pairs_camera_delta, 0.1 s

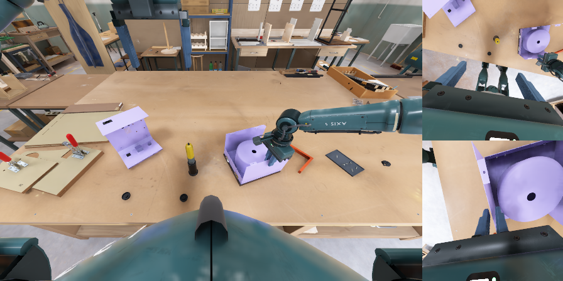R 241 86 582, 0 70 72, -34 -67 66, 13. L -112 -180 317, 0 69 72, 100 0 0, 110. Base. Head 0 46. Camera 626, 0 -69 -72

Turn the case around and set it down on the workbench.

R: position x=+0 y=+17 z=+17 rotation rx=+0.0 ry=+0.0 rz=+0.0 grip=-1 | L: position x=+0 y=+0 z=+0 | head pan=+0.1 tilt=-0.2
